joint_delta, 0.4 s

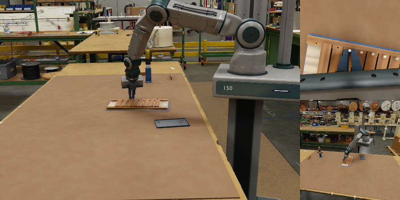R joints 83 71 -32 84 31 19 31, -153 -595 39, -35 -18 -92, -47 88 1, 6. Torso joints 611. Base. Camera 1535 27 547, -92 -28 -28, -29 96 -2

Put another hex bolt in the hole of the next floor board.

R501504500495500501501494 B500500500
